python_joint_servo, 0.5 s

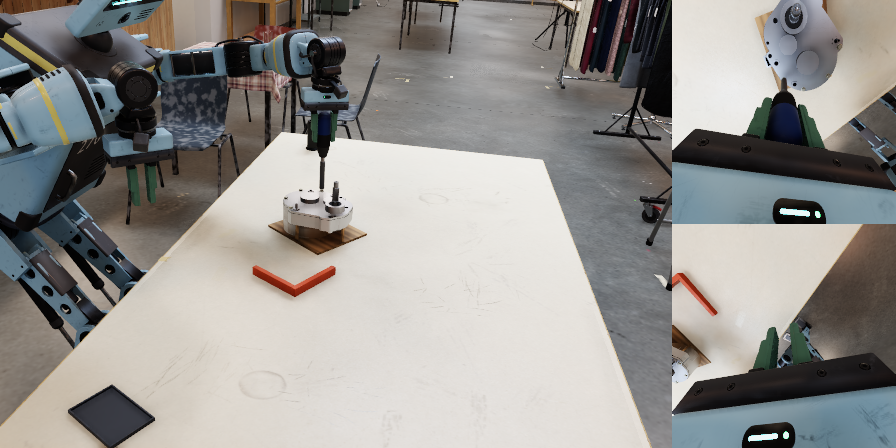R joints 141 73 -90 115 -77 104 88, 427 -381 996, 0 0 -100, -70 -71 0, 18. L joints 130 6 -82 41 -90 102 -29, 666 101 992, 1 0 -100, -91 -41 -1, 34. Torso joints 350. Base. Camera 945 -1301 1446, -15 89 -44, 98 19 5
right.servo_j([2.454, 1.279, -1.578, 2.007, -1.343, 1.820, 1.536])
right.gripper.move(0.018)
left.servo_j([2.266, 0.100, -1.440, 0.723, -1.578, 1.772, -0.512])
left.gripper.move(0.034)
torso.move(0.350)
base.move(0.000, 0.000, 0.000)

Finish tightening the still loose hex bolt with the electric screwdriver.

right.servo_j([2.454, 1.279, -1.579, 2.006, -1.343, 1.819, 1.535])
left.servo_j([2.251, 0.106, -1.444, 0.737, -1.583, 1.757, -0.505])
left.gripper.move(0.000)
